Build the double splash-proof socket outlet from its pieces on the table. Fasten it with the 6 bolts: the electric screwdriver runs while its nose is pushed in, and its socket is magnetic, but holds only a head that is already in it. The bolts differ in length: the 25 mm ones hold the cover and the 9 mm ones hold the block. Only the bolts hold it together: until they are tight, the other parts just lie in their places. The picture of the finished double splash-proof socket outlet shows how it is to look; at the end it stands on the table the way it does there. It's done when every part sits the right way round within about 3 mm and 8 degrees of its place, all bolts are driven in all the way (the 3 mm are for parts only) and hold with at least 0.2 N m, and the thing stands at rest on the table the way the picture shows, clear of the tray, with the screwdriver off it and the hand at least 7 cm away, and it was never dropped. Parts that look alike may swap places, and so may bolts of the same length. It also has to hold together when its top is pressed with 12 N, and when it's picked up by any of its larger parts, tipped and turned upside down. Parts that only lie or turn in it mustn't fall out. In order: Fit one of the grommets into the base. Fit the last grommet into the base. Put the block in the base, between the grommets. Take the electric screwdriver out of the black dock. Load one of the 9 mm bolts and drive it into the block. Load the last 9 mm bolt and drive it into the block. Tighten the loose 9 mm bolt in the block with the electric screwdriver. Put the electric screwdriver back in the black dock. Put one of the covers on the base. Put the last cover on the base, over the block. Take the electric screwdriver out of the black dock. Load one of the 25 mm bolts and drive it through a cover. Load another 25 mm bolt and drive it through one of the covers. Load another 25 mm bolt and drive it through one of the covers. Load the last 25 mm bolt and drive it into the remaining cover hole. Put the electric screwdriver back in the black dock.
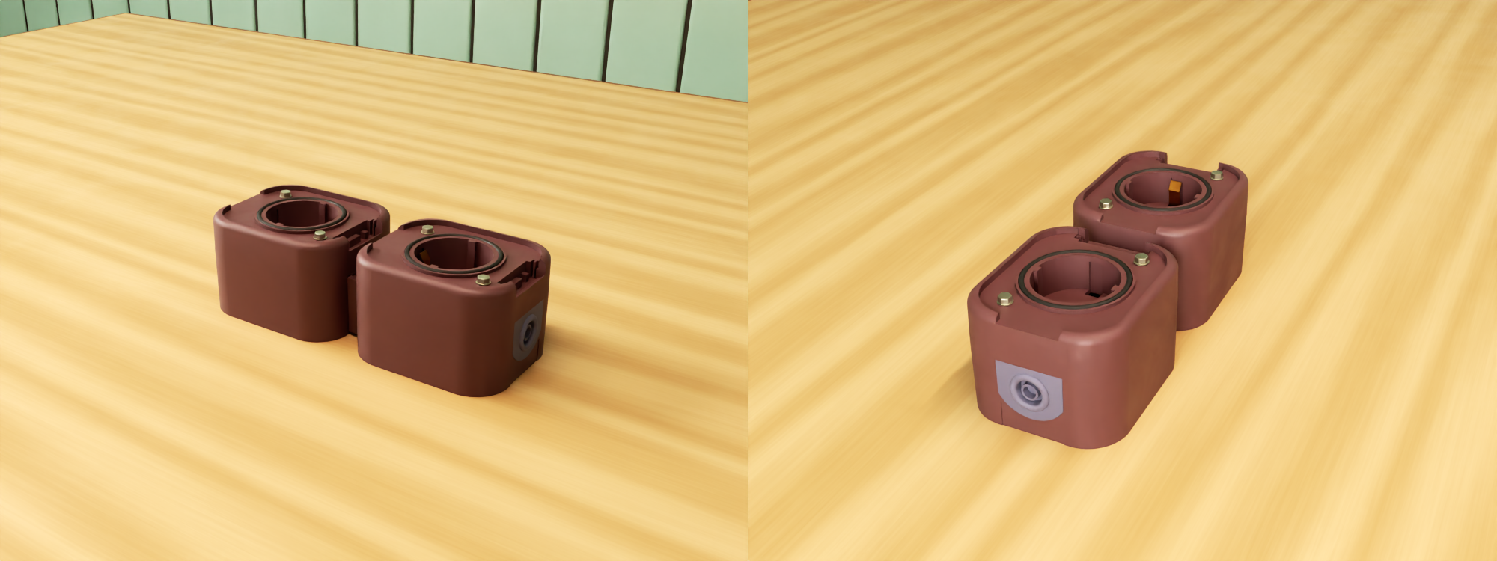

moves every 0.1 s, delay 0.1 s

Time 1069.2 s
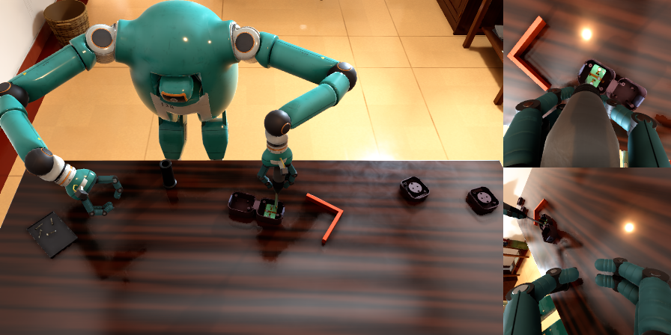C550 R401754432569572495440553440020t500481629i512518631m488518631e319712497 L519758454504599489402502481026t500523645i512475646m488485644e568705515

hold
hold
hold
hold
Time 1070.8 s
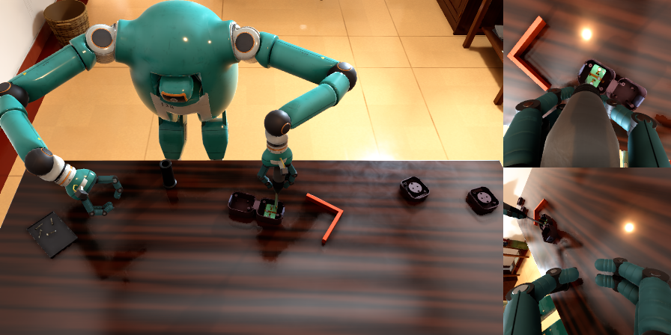C550 R401754432569572495440553440020t500481629i512518631m488518631e319712497 L519758454504599489402502481026t500523645i512475646m488485644e568705515

hold
hold
hold
hold
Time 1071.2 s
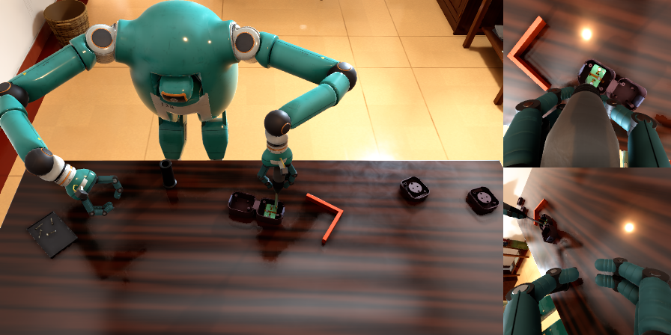C550 R401754432569572495440553440020t500481629i512518631m488518631e319712497 L519758454504599489402502481026t500523645i512475646m488485644e568705515

hold
hold
hold
hold
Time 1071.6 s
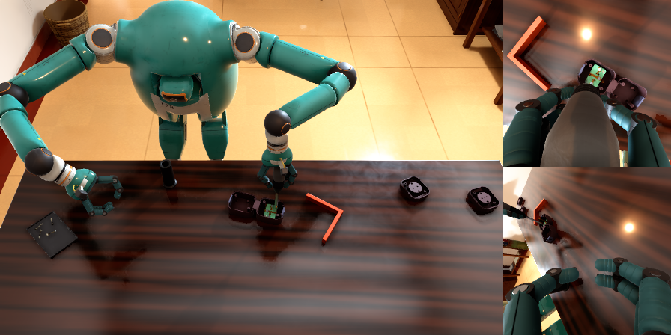C550 R401754432569572495440553440020t500481629i512518631m488518631e319712497 L519758454504599489402502481026t500523645i512475646m488485644e568705515

hold
hold
hold
hold
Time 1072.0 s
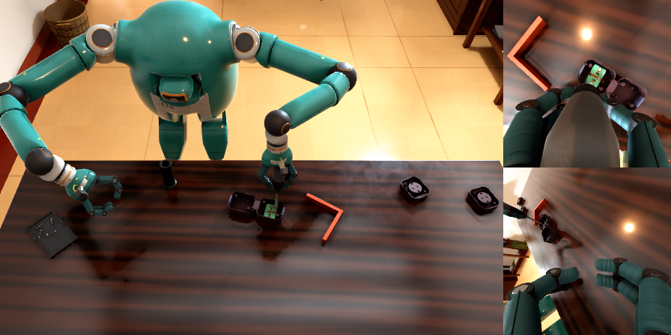C550 R401754432569572495440553440020t500481629i512518631m488518631e319712497 L519758454504599489402502481026t500523645i512475646m488485644e568705515

hold
hold
hold
hold
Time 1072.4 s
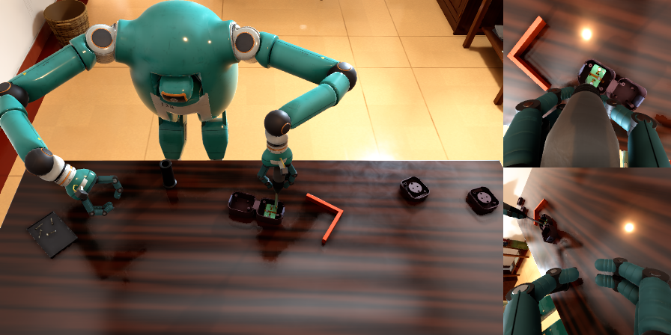C550 R401754432569572495440553440020t500481629i512518631m488518631e319712497 L519758454504599489402502481026t500523645i512475646m488485644e568705515

hold
hold
hold
hold
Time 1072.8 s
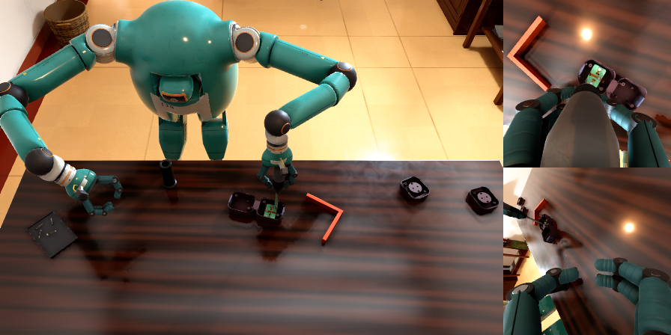C550 R401754432569572495440553440020t500481629i512518631m488518631e319712497 L519758454504599489402502481026t500523645i512475646m488485644e568705515

hold
hold
hold
hold
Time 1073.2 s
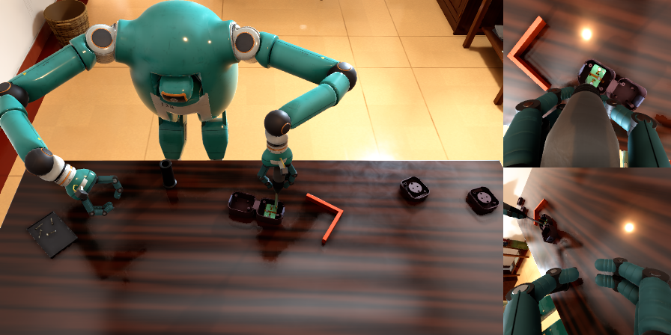C550 R401754432569572495440553440020t500481629i512518631m488518631e319712497 L519758454504599489402502481026t500523645i512475646m488485644e568705515

hold
hold
hold
Lt500505500i500495500m500490501
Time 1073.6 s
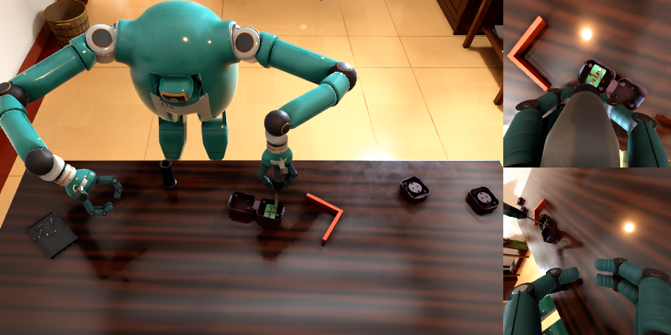C550 R401754432569572495440553440020t500481629i512518631m488518631e319712497 L519758454504599489402502481026t500523645i512475646m488485644e568705515

Lm500489501
Lt500505500m500490501
Li500500501m500494501
Li500502500
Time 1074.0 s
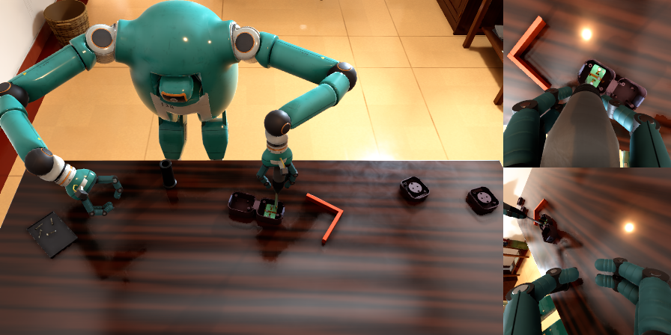C550 R401754432569572495440553440020t500481629i512518631m488518631e319712497 L519758454504599489402502481037t500527645i512470646m488476645e568705515

L500502499499500499500
L500502499498500499500i500502500
L500502498498500500500
L501502498497500500500
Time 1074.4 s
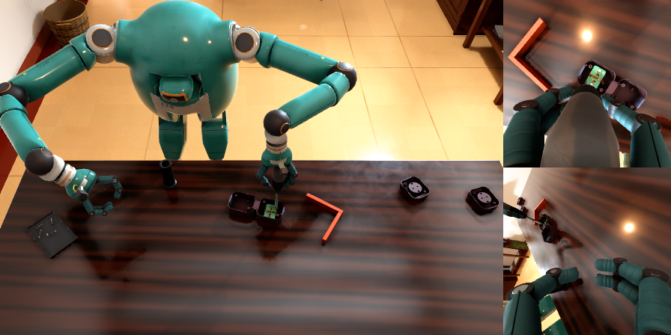C550 R401754432569572495440553440020t500481629i512518631m488518631e319712497 L519758454505599487402503481039t500529645i512472646m488473646e568705515

L501502497496500499500
L501502498496500499500
L501502498497500499500
hold
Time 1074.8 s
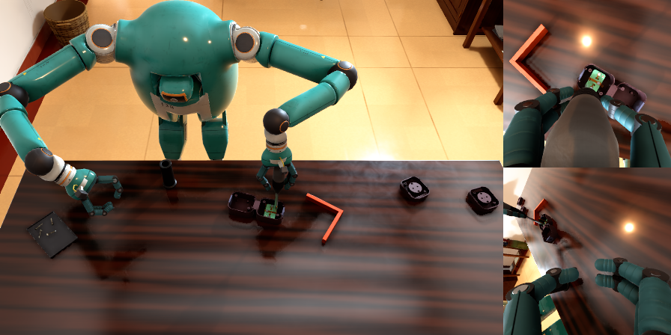C550 R401754432569572495440553440020t500481629i512518631m488518631e319712497 L519758453506598482402502481039t500529645i512473647m488473646e569704516

L500502499499500500500
Lt500495500i500505500m500504500
Li500504500m500503500
L501502500t500494499i500504499m500504500
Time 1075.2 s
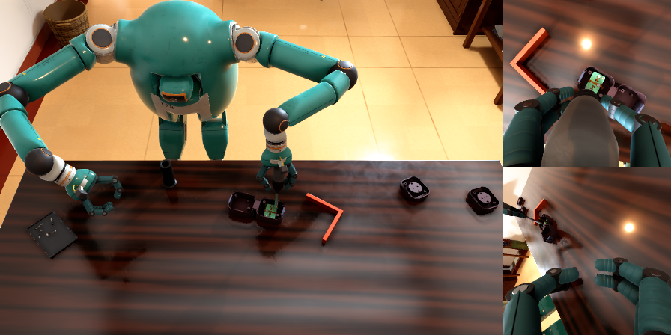C550 R401754432569572495440553440020t500481629i512518631m488518631e319712497 L519758452506598480402502481037t500528645i512473647m488474646e569704516

Lt500488496i500510497m500509498
Lt500481493i500515496m500515496
Li500514496
Lt500482493i500514496m500513496
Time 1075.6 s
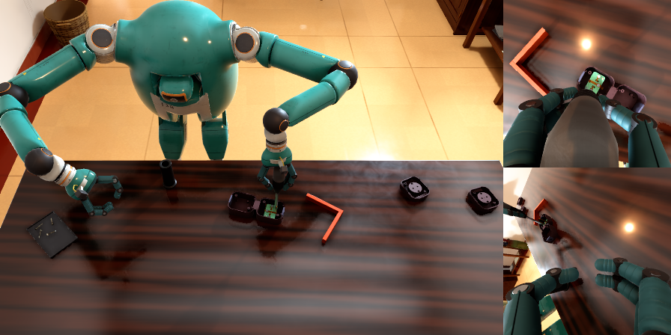C550 R401754432569572495440553440020t500481629i512518631m488518631e319712497 L520758452506598480402502481026t500522644i512479646m488479646e569704516

hold
hold
hold
hold
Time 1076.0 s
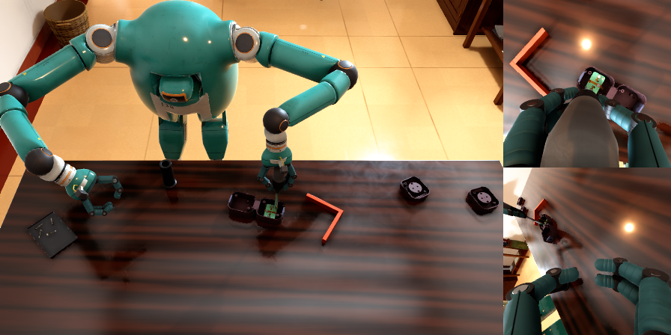C550 R401754432569572495440553440020t500481629i512518631m488518631e319712497 L520758452506598480402502481025t500521645i512479646m488480646e569704516

hold
hold
hold
hold
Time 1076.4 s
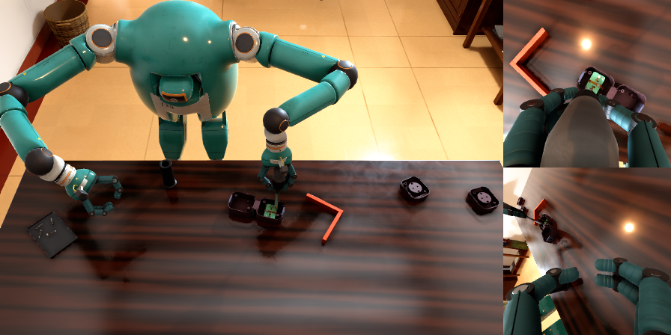C550 R401754432569572495440553440020t500481629i512518631m488518631e319712497 L520758452506598480402502481025t500521645i512480646m488480646e569704516

hold
hold
hold
hold
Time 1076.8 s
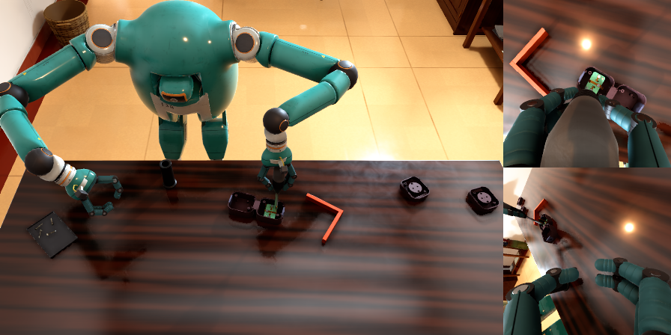C550 R401754432569572495440553440020t500481629i512518631m488518631e319712497 L520758452506598480402502481025t500521645i512480646m488480646e569704516

hold
hold
hold
hold
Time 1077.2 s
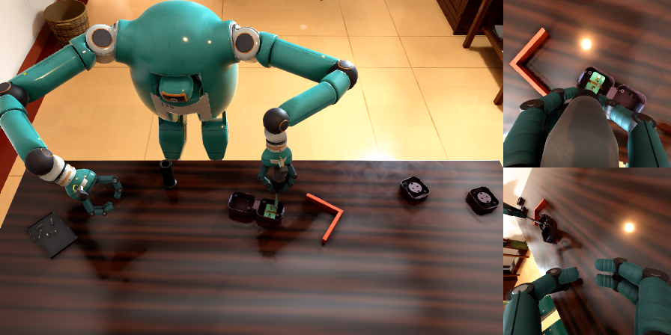C550 R401754432569572495440553440020t500481629i512518631m488518631e319712497 L520758452506598480402502481025t500521645i512480646m488480646e569704516

hold
hold
hold
hold
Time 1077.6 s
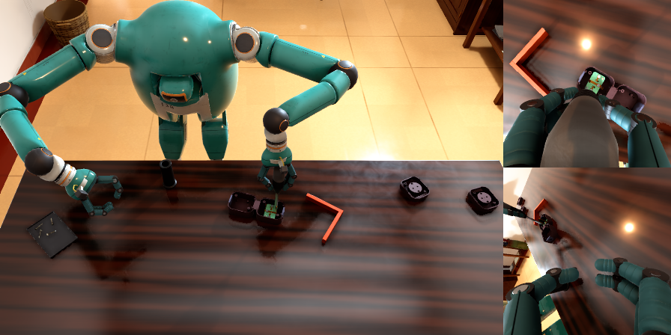C550 R401754432569572495440553440020t500481629i512518631m488518631e319712497 L520758452506598480402502481025t500521645i512480646m488480646e569704516

hold
hold
hold
hold
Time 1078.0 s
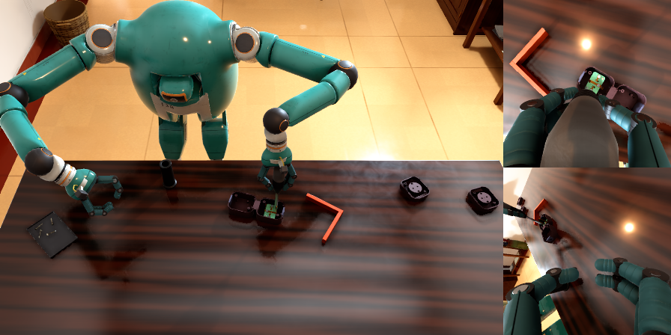C550 R401754432569572495440553440020t500481629i512518631m488518631e319712497 L520758452506598480402502481025t500521645i512480646m488480646e569704516

hold
hold
hold
hold
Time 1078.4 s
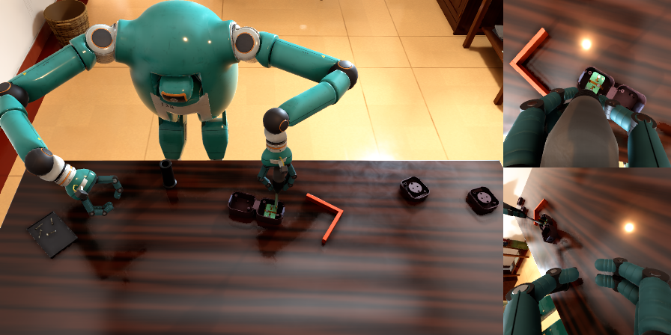C550 R401754432569572495440553440020t500481629i512518631m488518631e319712497 L520758452506598480402502481025t500521645i512480646m488480646e569704516

hold
hold
hold
hold
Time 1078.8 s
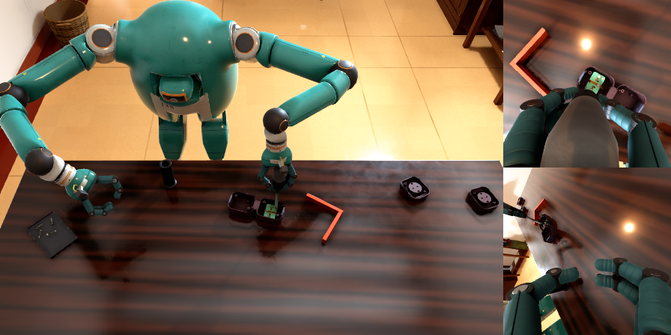C550 R401754432569572495440553440020t500481629i512518631m488518631e319712497 L520758452506598480402502481025t500521645i512480646m488480646e569704516

hold
hold
hold
hold
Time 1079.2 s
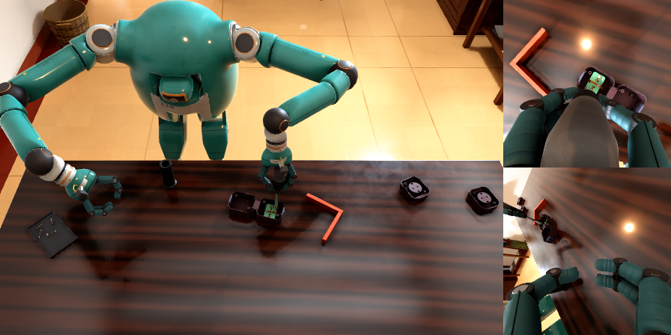C550 R401754432569572495440553440020t500481629i512518631m488518631e319712497 L520758452506598480402502481025t500521645i512480646m488480646e569704516

hold
hold
hold
hold
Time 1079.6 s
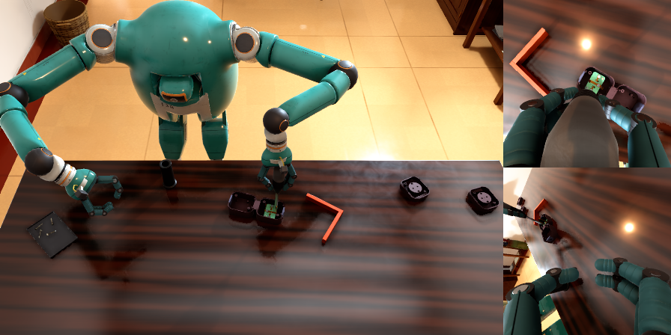C550 R401754432569572495440553440020t500481629i512518631m488518631e319712497 L520758452506598480402502481025t500521645i512480646m488480646e569704516

hold
hold
hold
hold
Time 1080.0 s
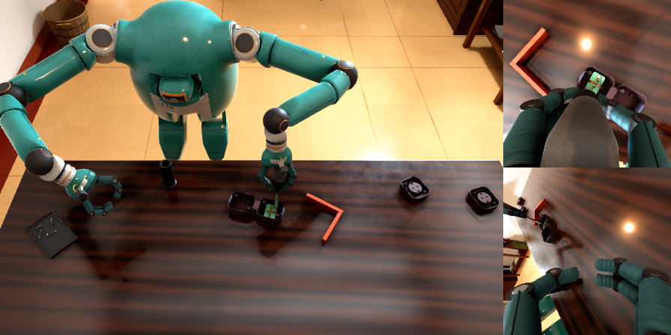C550 R401754432569572495440553440020t500481629i512518631m488518631e319712497 L520758452506598480402502481025t500521645i512480646m488480646e569704516

hold
hold
hold
hold
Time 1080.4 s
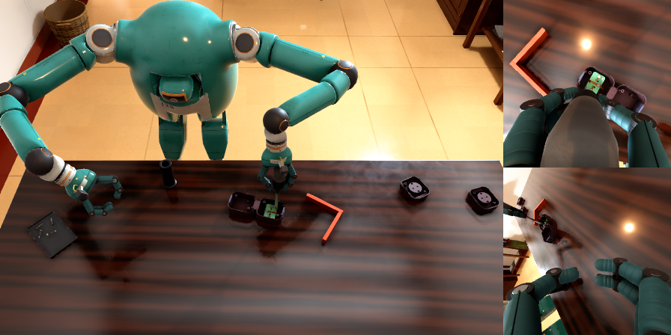C550 R401754432569572495440553440020t500481629i512518631m488518631e319712497 L520758452506598480402502481025t500521645i512480646m488480646e569704516

hold
hold
hold
hold
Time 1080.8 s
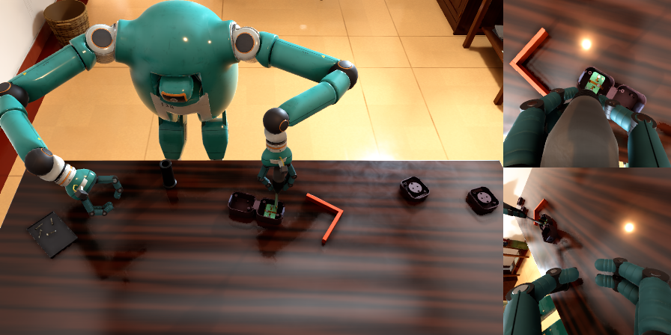C550 R401754432569572495440553440020t500481629i512518631m488518631e319712497 L520758452506598480402502481025t500521645i512480646m488480646e569704516

hold
hold
hold
hold
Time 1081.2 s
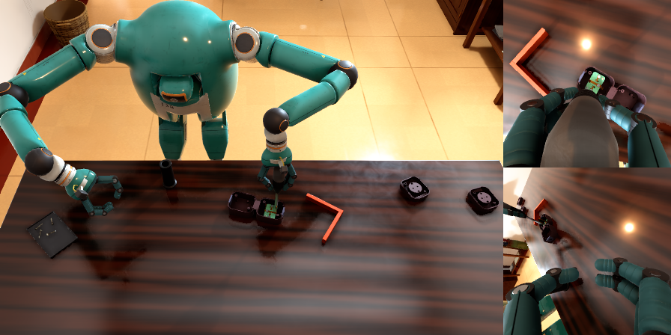C550 R401754432569572495440553440020t500481629i512518631m488518631e319712497 L520758452506598480402502481025t500521645i512480646m488480646e569704516

hold
hold
hold
Lt500488496i500509497m500508498
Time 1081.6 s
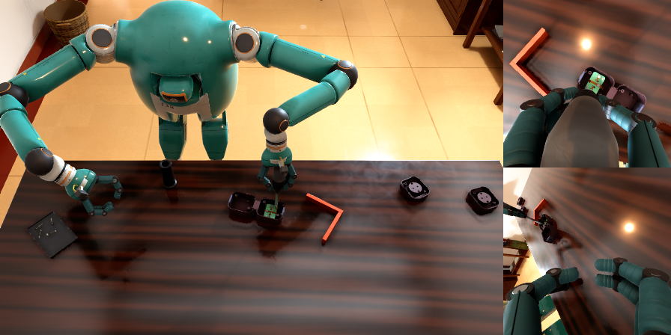C550 R401754432569572495440553440020t500481629i512518631m488518631e319712497 L520758452506598480402502481025t500521645i512480646m488480646e569704516

Lt500497499i500502499m500502499
Lt500499500i500501500m500501500
L501500500t500499500i500501500m500501500
L500498500i500501500m500501500
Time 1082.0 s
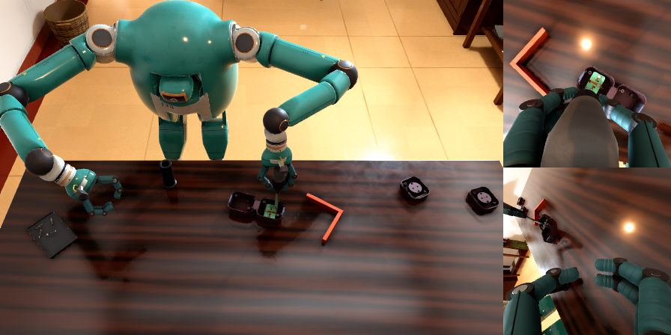C550 R401754432569572495440553440020t500481629i512518631m488518631e319712497 L520758452506598480402502481027t500523645i512479646m488479646e569704516

L500496500
L500496500
L500496500501500500500i500502499m500502499
L500497499502500501500t500497499i500503499
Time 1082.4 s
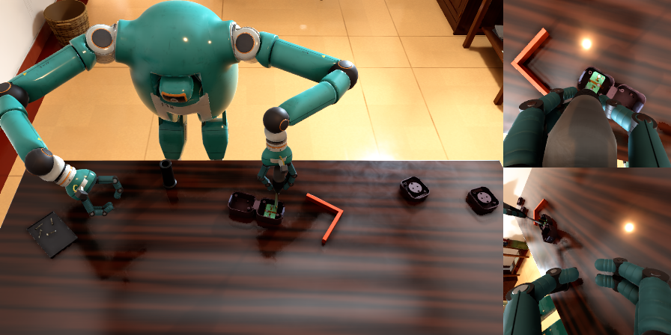C550 R401754432569572495440553440020t500481629i512518631m488518631e319712497 L520757452506598480402502481028t500523645i512478646m488478646e569704516

L499499499504500502500m500503499
L500499499505500502500t500496498m500503499
L500499499507500502500i500504499
L500499499507500502500t500495498m500504499
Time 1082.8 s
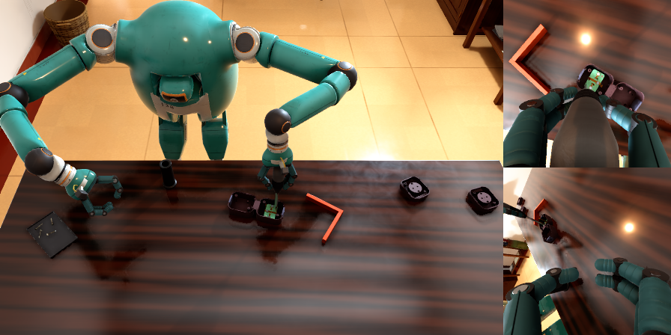C550 R401754432569572495440553440020t500481629i512518631m488518631e319711497 L520757452504599486402501481028t500523645i512478646m488478646e568704515

L500499499507500502500
L500499499506500502500i500504499
L500499500505500502500t500495498m500504498
L500499500504500501500t500494498
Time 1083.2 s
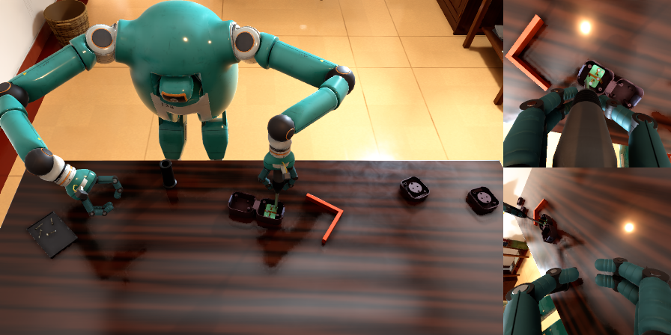C550 R401754432569572495440553440020t500481629i512518631m488518631e319711497 L520757452501600496402500481027t500523645i512479646m488479646e566706511

Li500504499m500505498
hold
Lt500498500i500502500m500501500
Lt500494498i500505499m500504499
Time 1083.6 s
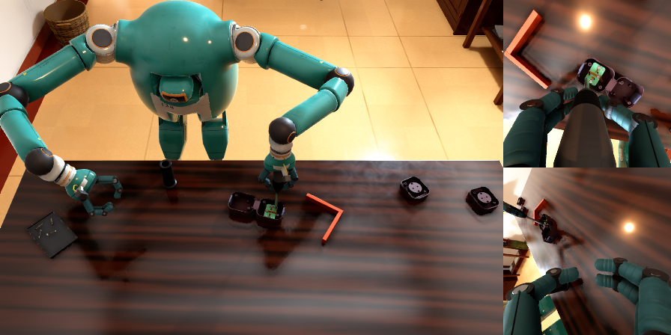C550 R401754432569572495440553440020t500481629i512518631m488518631e319712497 L520757452500600500402500481027t500523645i512479646m488479646e565706510

Lt500487496i500510498m500509498
Lt500481493i500514496m500513496
hold
Lt500481493i500515495m500514496
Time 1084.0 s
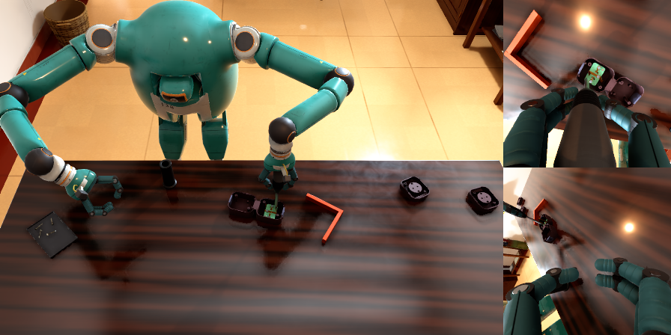C550 R401754432569572495440553440020t500481629i512518631m488518631e319712497 L520757452500600500402500481025t500522645i512480646m488480646e565706510

Lt500482493
hold
hold
hold
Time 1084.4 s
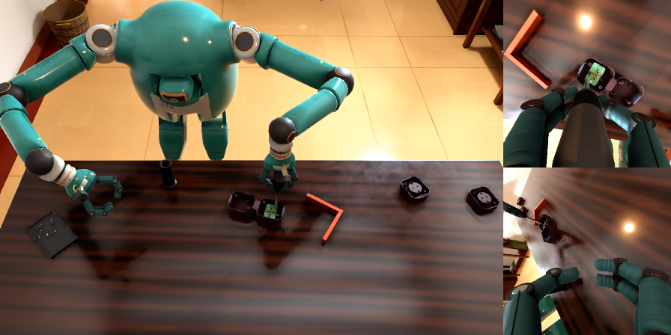C550 R401754432569572495440553440020t500481629i512518631m488518631e319712497 L520757452500600500402500481025t500522645i512480646m488480646e565706510

Lm500514495
hold
hold
hold
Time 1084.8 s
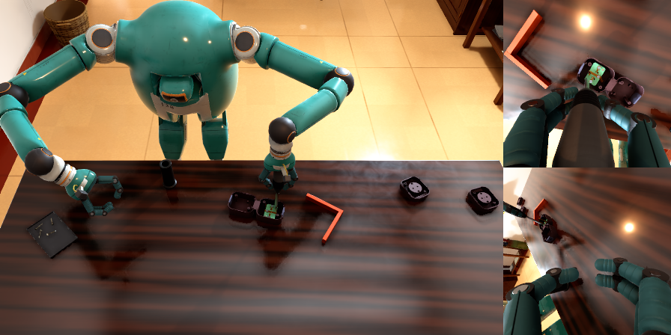C550 R401754432569572495440553440020t500481629i512518631m488518631e319712497 L520757452500600500402500481025t500522645i512480646m488480646e565706510

hold
hold
hold
hold
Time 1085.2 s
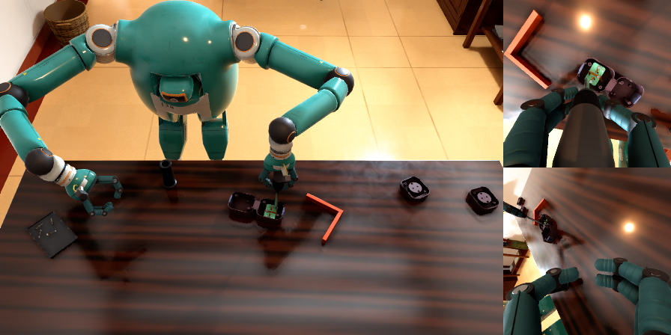C550 R401754432569572495440553440020t500481629i512518631m488518631e319712497 L520757452500600500402500481025t500522645i512480646m488480646e565706510

hold
hold
hold
hold
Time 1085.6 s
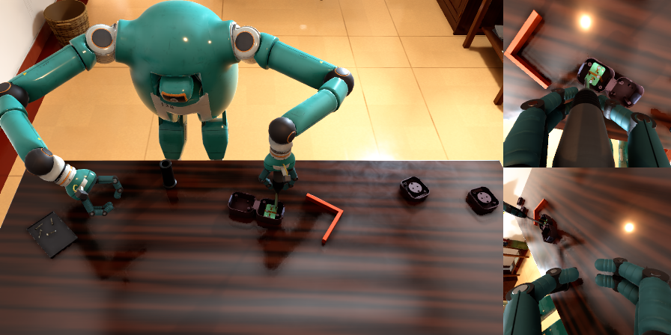C550 R401754432569572495440553440020t500481629i512518631m488518631e319712497 L520757452500600500402500481025t500522645i512480646m488480646e565706510

hold
hold
hold
hold
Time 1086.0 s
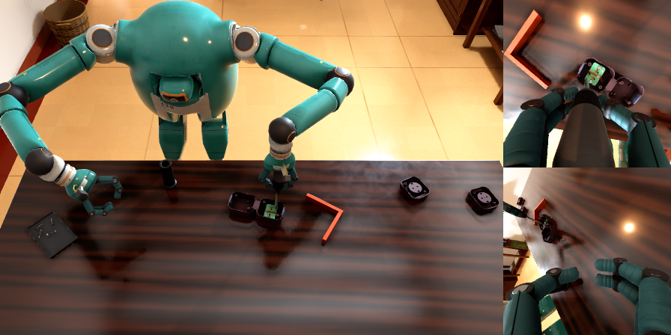C550 R401754432569572495440553440020t500481629i512518631m488518631e319712497 L520757452500600500402500481025t500522645i512480646m488480646e565706510

hold
hold
hold
hold
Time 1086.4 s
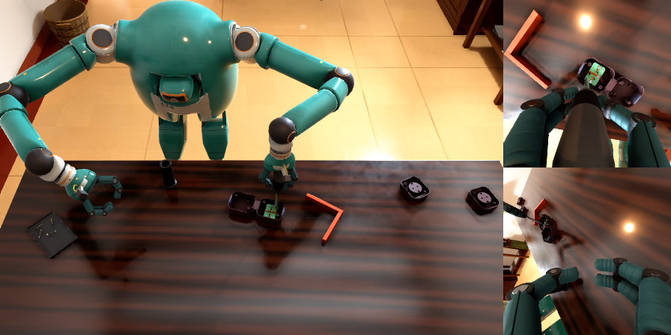C550 R401754432569572495440553440020t500481629i512518631m488518631e319712497 L520757452500600500402500481025t500522645i512480646m488480646e565706510

hold
hold
hold
hold
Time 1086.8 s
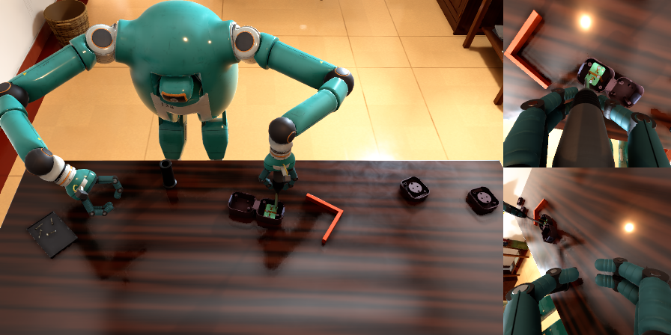C550 R401754432569572495440553440020t500481629i512518631m488518631e319712497 L520757452500600500402500481025t500522645i512480646m488480646e565706510

hold
hold
hold
hold
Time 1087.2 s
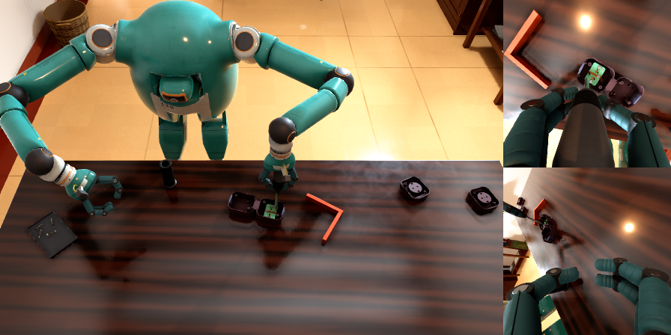C550 R401754432569572495440553440020t500481629i512518631m488518631e319712497 L520757452500600500402500481025t500522645i512480646m488480646e565706510

hold
hold
hold
hold
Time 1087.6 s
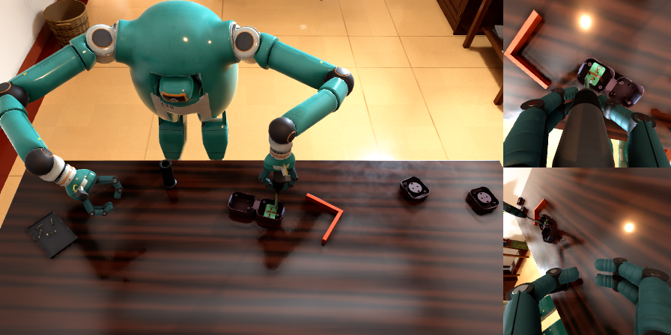C550 R401754432569572495440553440020t500481629i512518631m488518631e319712497 L520757452500600500402500481025t500522645i512480646m488480646e565706510

hold
hold
hold
hold
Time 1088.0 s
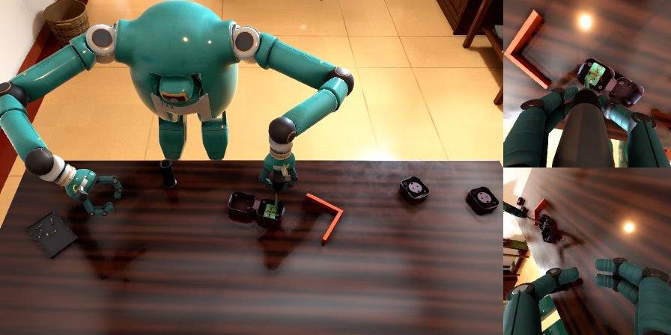C550 R401754432569572495440553440020t500481629i512518631m488518631e319712497 L520757452500600500402500481025t500522645i512480646m488480646e565706510

hold
hold
hold
hold
